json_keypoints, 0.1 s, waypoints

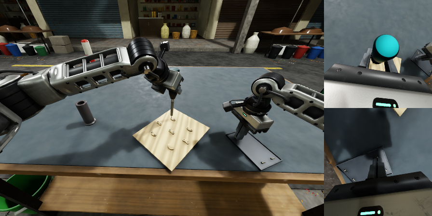R 446 -272 15, -1 0 -100, 98 22 -1, 2. L 542 -22 154, 58 -41 -71, -57 -82 0, 35. Base. Camera 127 4 379, 79 4 -61, 5 -100 0
{"right": {"points": [447.2, -271.9, 135.1, 435.6, -274.3, 15.2, 457.4, -269.5, 15.1]}, "left": {"points": [472.3, 27.3, 238.6, 526.1, -43.9, 153.9, 557.5, 0.7, 153.8]}, "base": [0.0, 0.0, 0.000]}

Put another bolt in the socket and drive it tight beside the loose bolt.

{"right": {"points": [446.9, -271.8, 135.0, 434.0, -274.6, 15.1, 458.5, -269.1, 14.9]}, "left": {"points": [473.1, 27.1, 235.0, 536.9, -29.6, 150.1, 548.3, -13.1, 150.0]}, "base": [-0.1, 0.0, 0.000]}
